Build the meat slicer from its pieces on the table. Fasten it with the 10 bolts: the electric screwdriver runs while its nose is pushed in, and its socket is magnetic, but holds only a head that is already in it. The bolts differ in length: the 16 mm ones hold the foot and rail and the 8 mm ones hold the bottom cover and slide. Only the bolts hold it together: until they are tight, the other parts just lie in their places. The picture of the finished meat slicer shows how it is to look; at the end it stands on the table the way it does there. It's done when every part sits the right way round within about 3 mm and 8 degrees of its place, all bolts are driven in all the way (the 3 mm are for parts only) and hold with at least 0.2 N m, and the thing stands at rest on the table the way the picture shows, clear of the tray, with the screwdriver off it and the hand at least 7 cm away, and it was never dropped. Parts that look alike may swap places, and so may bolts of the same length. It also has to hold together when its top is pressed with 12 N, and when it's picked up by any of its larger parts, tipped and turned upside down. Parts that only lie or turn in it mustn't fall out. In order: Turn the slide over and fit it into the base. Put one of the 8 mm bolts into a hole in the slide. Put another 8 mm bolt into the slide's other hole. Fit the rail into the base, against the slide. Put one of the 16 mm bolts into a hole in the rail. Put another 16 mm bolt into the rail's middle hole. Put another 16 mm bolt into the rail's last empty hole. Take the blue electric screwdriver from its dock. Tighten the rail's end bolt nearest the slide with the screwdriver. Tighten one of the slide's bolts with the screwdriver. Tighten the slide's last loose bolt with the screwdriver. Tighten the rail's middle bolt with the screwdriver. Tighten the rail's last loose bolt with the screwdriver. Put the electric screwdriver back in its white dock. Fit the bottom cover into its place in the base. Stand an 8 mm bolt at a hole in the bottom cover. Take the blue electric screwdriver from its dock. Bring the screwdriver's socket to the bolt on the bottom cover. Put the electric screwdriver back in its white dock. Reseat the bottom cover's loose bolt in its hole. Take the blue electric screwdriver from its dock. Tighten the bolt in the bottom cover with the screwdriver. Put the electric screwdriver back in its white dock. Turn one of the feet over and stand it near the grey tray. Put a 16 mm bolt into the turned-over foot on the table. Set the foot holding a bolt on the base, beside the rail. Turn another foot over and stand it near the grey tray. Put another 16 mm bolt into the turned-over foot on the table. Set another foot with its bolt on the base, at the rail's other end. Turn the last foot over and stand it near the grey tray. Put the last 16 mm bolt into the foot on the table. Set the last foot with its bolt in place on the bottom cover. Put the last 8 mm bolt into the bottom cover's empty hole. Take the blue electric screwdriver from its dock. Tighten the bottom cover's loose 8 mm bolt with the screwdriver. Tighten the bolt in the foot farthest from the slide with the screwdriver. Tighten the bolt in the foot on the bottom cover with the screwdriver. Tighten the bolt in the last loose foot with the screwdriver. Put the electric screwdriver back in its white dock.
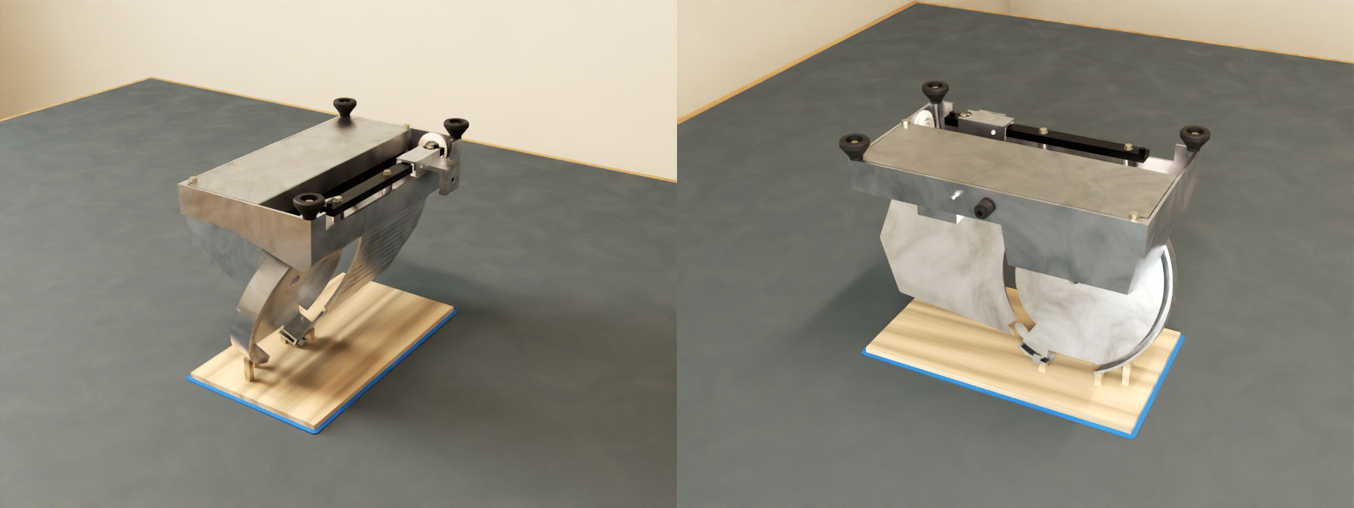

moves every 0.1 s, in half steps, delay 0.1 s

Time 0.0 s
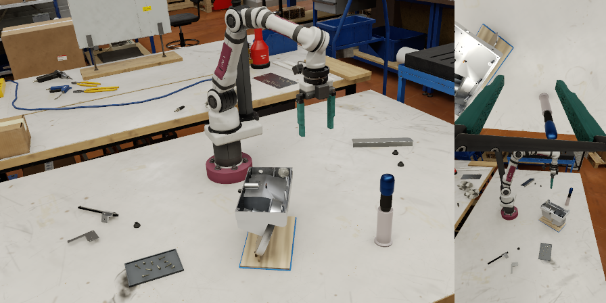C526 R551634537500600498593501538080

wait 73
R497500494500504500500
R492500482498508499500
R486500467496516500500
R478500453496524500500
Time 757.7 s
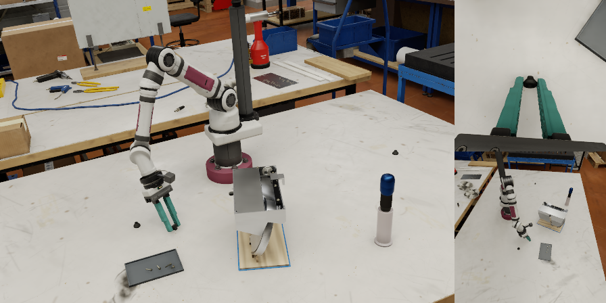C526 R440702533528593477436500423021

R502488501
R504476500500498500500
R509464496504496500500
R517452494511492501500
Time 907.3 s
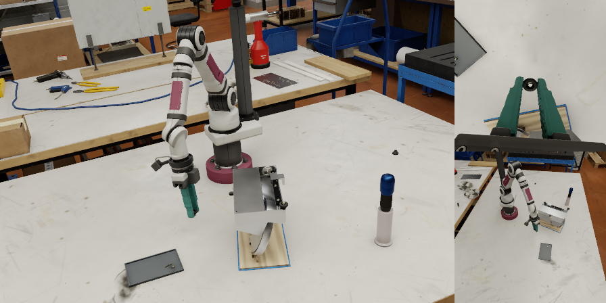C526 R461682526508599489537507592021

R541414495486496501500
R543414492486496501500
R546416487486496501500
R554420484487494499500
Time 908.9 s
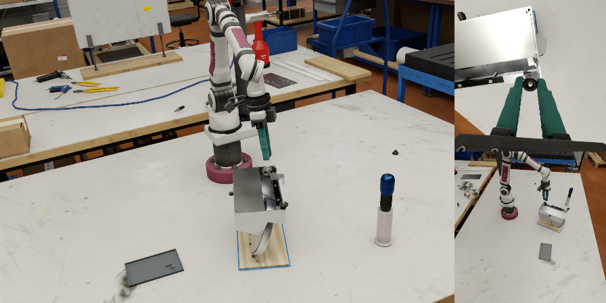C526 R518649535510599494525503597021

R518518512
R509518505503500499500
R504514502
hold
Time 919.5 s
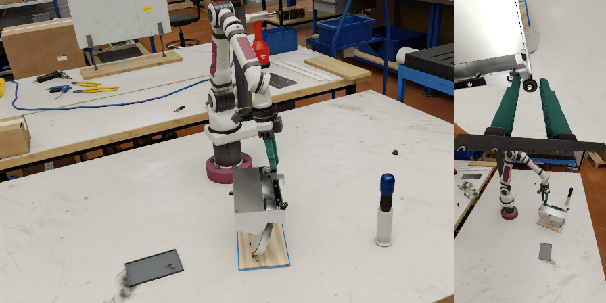C526 R522658537512599497524500597029

R497488501
R497480501
R501470498
R507464499501502498500
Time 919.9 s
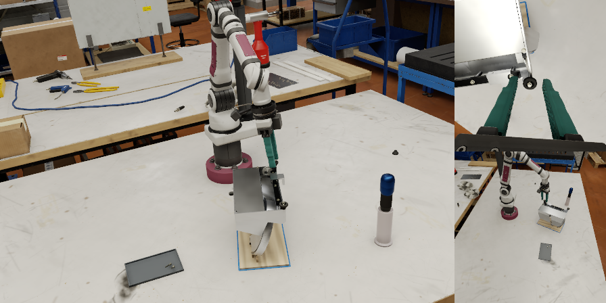C526 R521654537513599496524501597038

R523464499503508495500
R542470498507512492500
R566482500511518488500
R583494503514522483500
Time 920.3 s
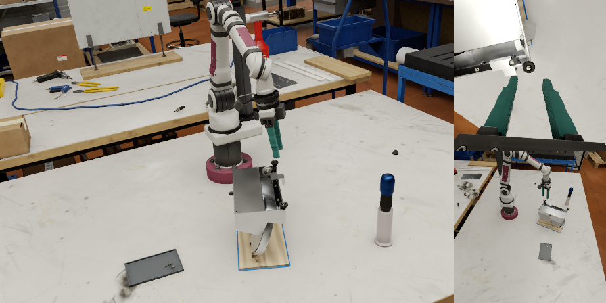C526 R528647537516599499531496595038

R591502509517524482500
R593506513520526481494
R592510519521526482500
R590512523523526483500
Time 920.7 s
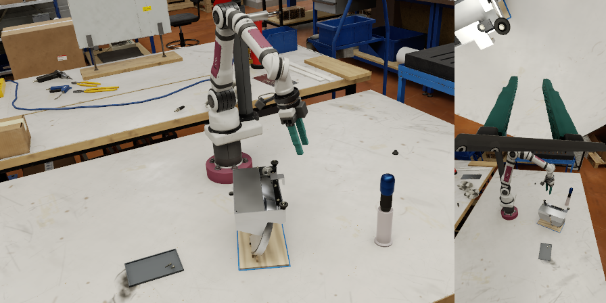C526 R547648539528596507546480586032

R586514527526526487500
R584516530527524488500
R580516533528524490500
R575518537527524492500
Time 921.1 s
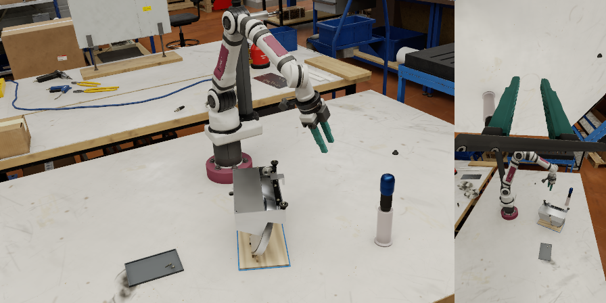C526 R566651545538591519559461571032

R572520540529524493500
R570522543531522494500
R567522544531522497500
R564522545530522499500
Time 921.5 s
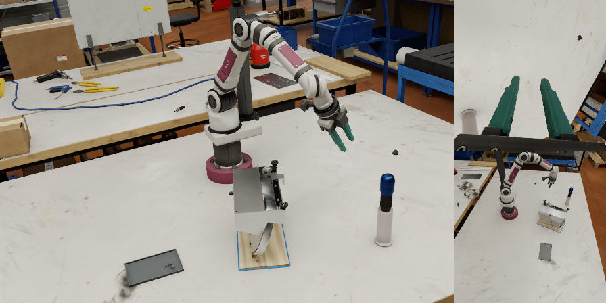C526 R581655554544584531568446550032

R562522546531522501500
R559524546531520501500
R556526547530520503500
R554526548531520506500
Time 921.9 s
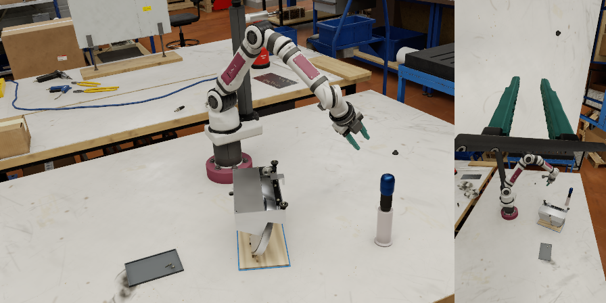C526 R594661565548577543575439526032

R551526549531520506500
R551528549531520506500
R549528548530520508500
R548528549531520510500
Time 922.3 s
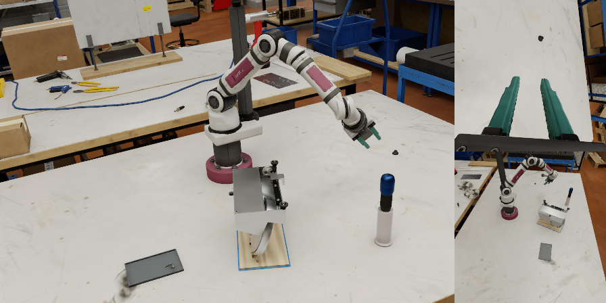C526 R605667576550569552581441501032

R545530550531520510500
R543530551530518512500
R540530552530518512500
R540530552530518512500
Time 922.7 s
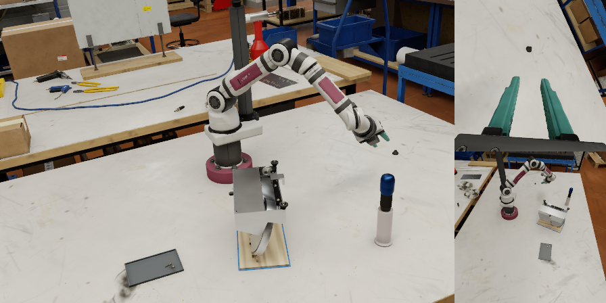C526 R613672586551562559584450480032

R538530551529518514500
R536530550531518515500
R535532552531518515500
R533532552530518516500
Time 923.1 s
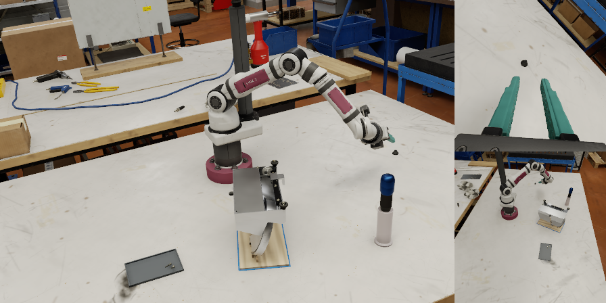C526 R622679599553553566585469457032

R531532551528516515500
R529534550528516515500
R527536547525514514500
R523538540518512512500
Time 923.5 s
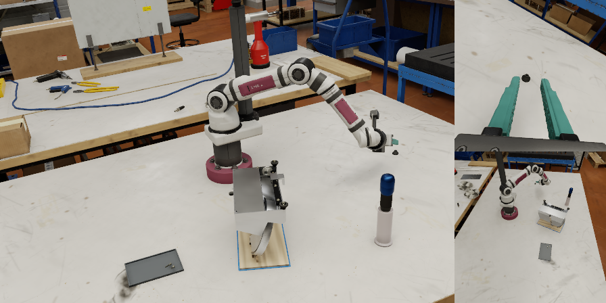C526 R629686611554545571582489444032

R518540533513508509500
R514538524509506505500
R510530515
R506522506
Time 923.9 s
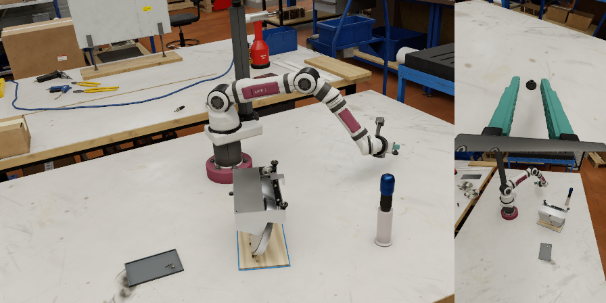C526 R632694618555542572580499439032

hold
R500504500
hold
hold
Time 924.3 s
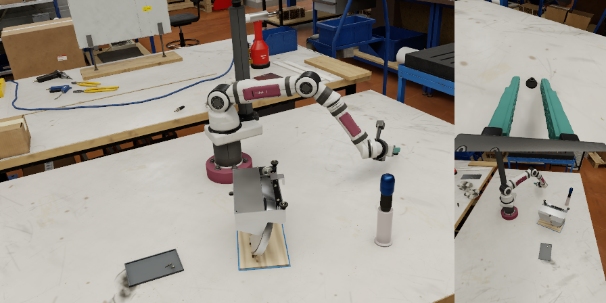C526 R633696618556542572579499439032

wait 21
R502502501
R505506503
R510512508
R512516511
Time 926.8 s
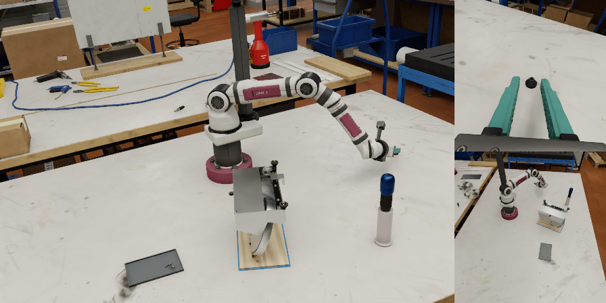C526 R634697619556542572579499439032

R514518512
R516518513
R514516512
R512510511
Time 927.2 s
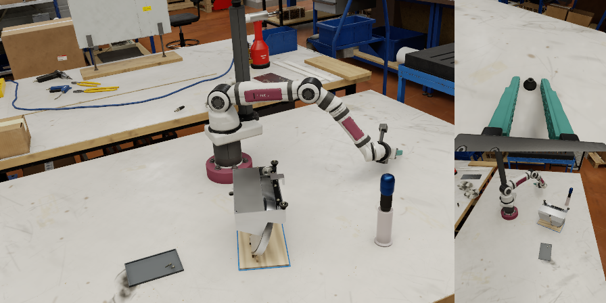C526 R637701622555542572579499439032

R507506508
R504504505
hold
hold
R501504503500500500468
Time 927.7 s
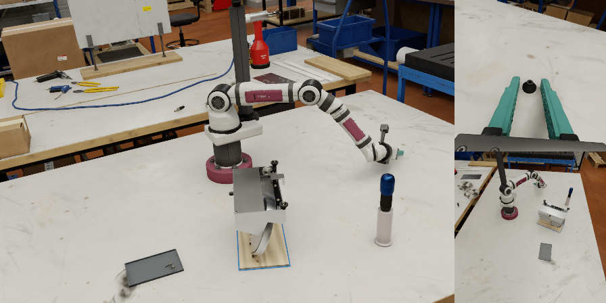C526 R638702623556542572579499439032

hold
hold
hold
hold
hold
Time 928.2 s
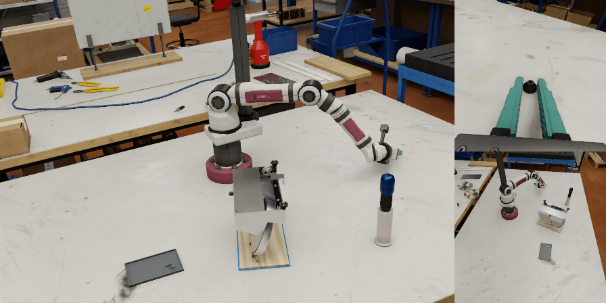C526 R638702623556542572579499439021

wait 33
R500502500
R500498500
R500492500
R496478498499500502500
R489464494500500504500
R478452486501502507500
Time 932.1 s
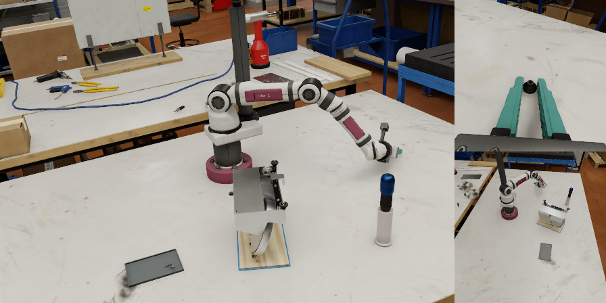C526 R638699622556543571579500439021

R465442476500502512500
R450438466498502515500
R439438457499502518500
R433438452499502518500
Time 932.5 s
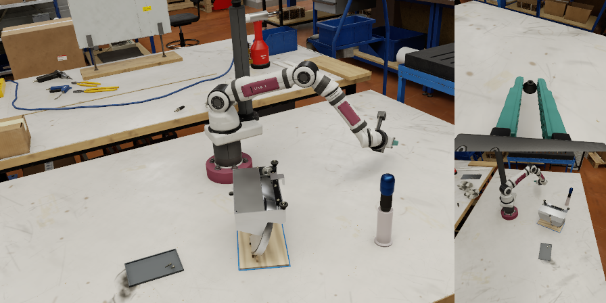C526 R629686616554548569577505436021

R433440447498504517500
R434442445495506518500
R433444443495506518500
R433448440493506517500
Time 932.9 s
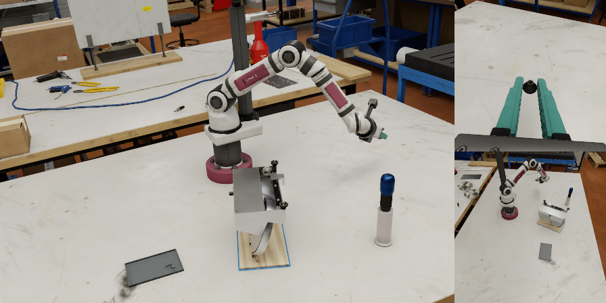C526 R616675606552555565573512432021

R434452438491508516500
R433454435490510515500
R432456433490510515500
R431460430489512517500
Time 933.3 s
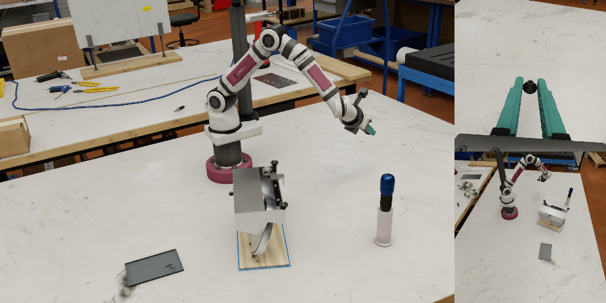C526 R600663590550566556565514426021

R431464430487514516500
R430468429486516517500
R428470428486518517500
R426474427485518519500
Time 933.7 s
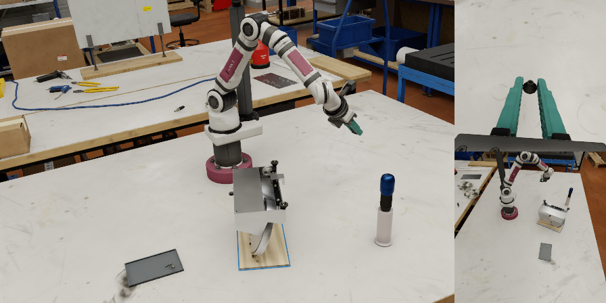C526 R585655575548576544555513417021

R424476426485520519500
R423478425485522519500
R419482428485522519500
R418484429484522521500
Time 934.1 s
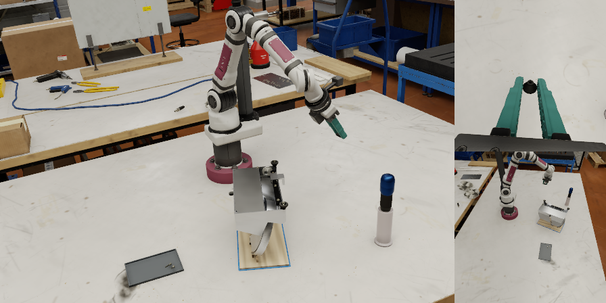C526 R569649559544585528540510409021

R416484433486524522500
R411486433486526522500
R410490436487526523500
R407494442487526523500
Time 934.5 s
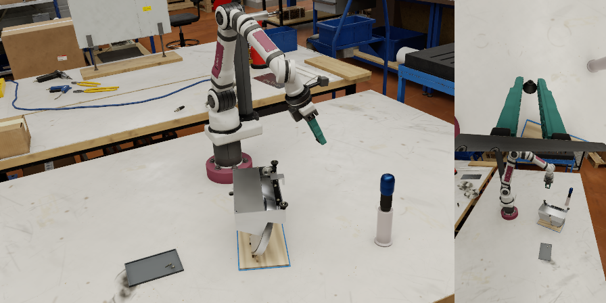C526 R553646546537592514524505403021

R405494445487528523500
R402494450489528524500
R397496455491528525500
R392498459491530525500
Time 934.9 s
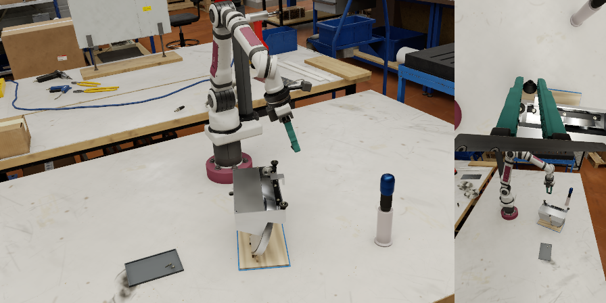C526 R530645533522598499502498400021

R392498463493530526500
R391500470494530527500
R390502476495530525500
R389506482497528526500
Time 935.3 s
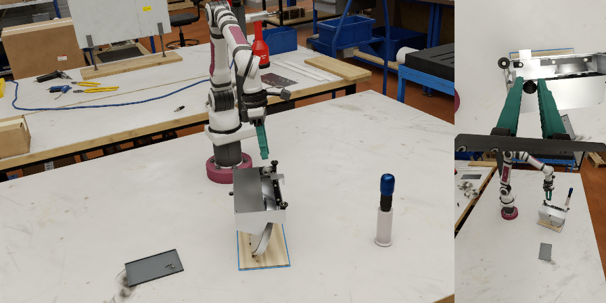C526 R510644526507599492483493402021

R389510489499528527500
R390514496501528528500
R391518504503528527500
R391524511506528526500
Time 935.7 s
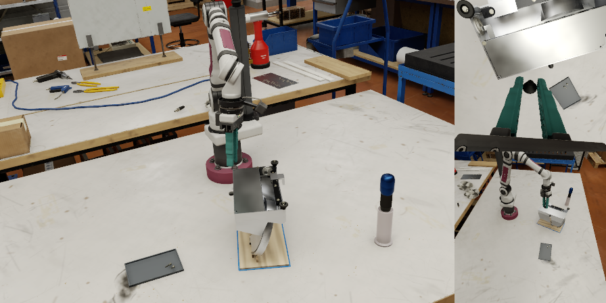C526 R483647524485599492463487408021

R395532517509526525500
R400540520512524525500
R405548523514522524500
R416558524518520521500
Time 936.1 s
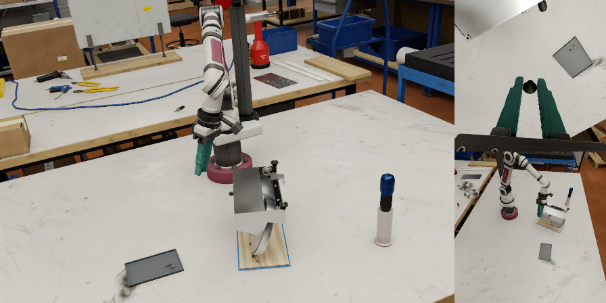C526 R461654528469595503449486415021

R427566524520516518500
R437576520522512514500
R448584515521510512500
R462590506520506509500
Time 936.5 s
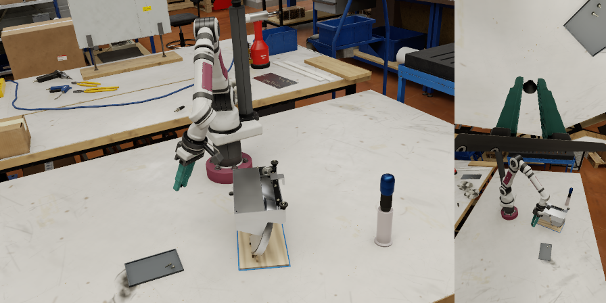C526 R448667532460590519441491419021

R472592501518504505500
R479588500512502502500
R486578501507500499500
R489566503
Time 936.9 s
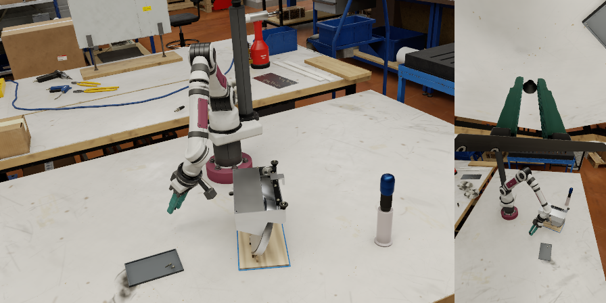C526 R441688533458584534438501421021

R492556502
R494544503498500499500
R496532503
R499520502
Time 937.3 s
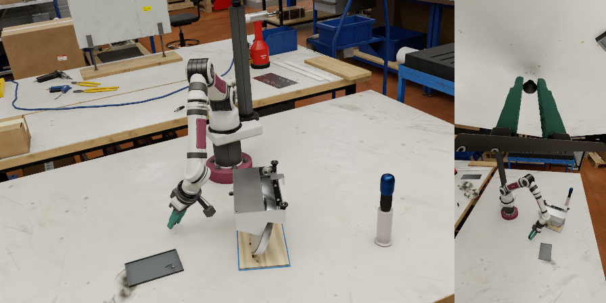C526 R439699534458584534438501421021

R499512502
R499506502
R500504500
hold
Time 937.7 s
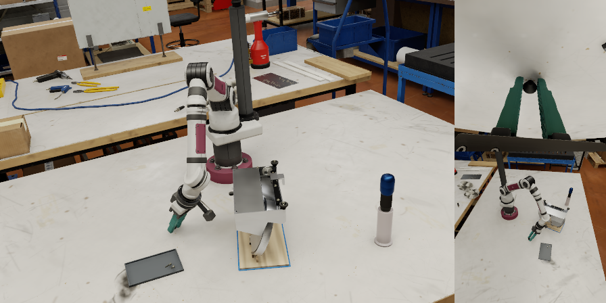C526 R439701534458584534438501421021

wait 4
R500502500500500500514
R500502500500500500511
hold
hold
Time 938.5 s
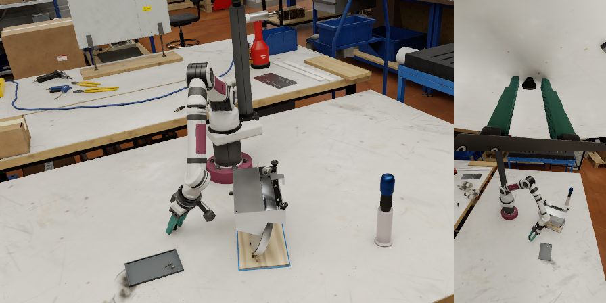C526 R439701534458584534438501421033

hold
hold
hold
hold
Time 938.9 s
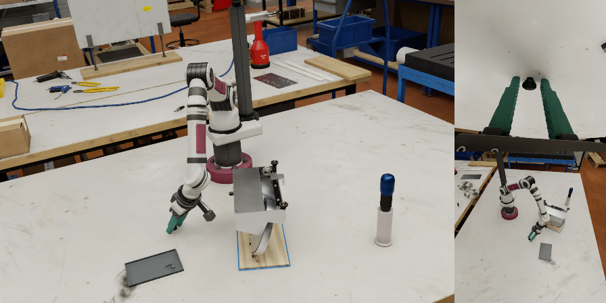C526 R439701534458584534438501421032

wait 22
R503500499
R504494497
R506488494
R508480493
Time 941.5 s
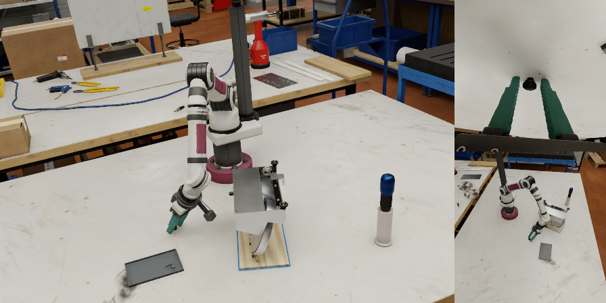C526 R439700534458584534438501421032

R508470493
R508462493497500496500
R506452494496502491500
R503446495493502484500
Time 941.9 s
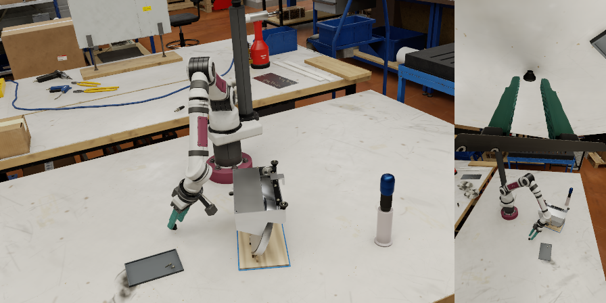C526 R441695532459585533438501421032

R500446496489502478500
R497452496487502474500
R496458498484500471500
R496466498482500470500
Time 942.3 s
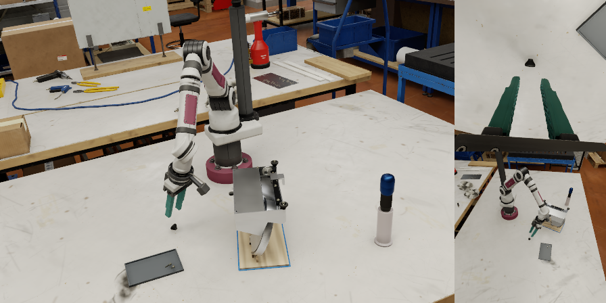C526 R441682531475594525438505422032

R496474498482500470500
R496482503481498469500
R494490506480498471500
R493500508479498472500
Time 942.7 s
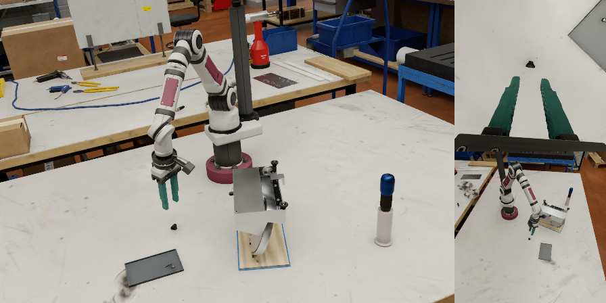C526 R441678531495599513440507420032

R494510511477500471500
R491516513476502473500
R487524516475502475500
R486532517477504480500
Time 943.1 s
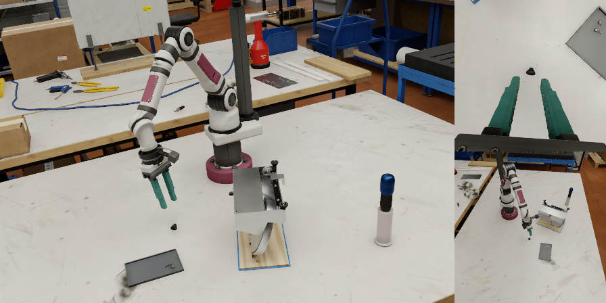C526 R439680534519598493441506419032

R487540516480506487500
R490544510484504491500
R495544504489502494500
R499540502495502497500
